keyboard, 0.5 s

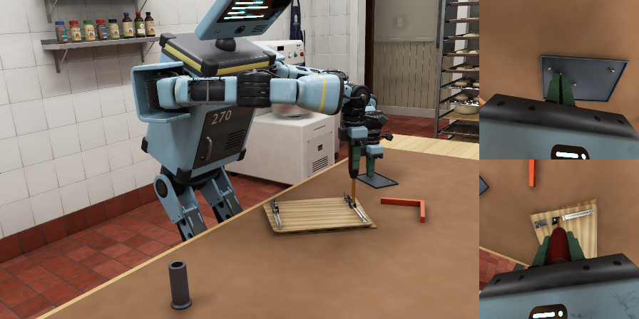R 324 429 1322, 1 100 1, 5 1 -100, 30. L 463 577 1640, 0 100 0, 17 0 -99, 3. Base. Camera 1352, -2 29 96, 100 6 0

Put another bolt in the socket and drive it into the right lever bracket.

R> x30 L> d2 f2 w1 x3
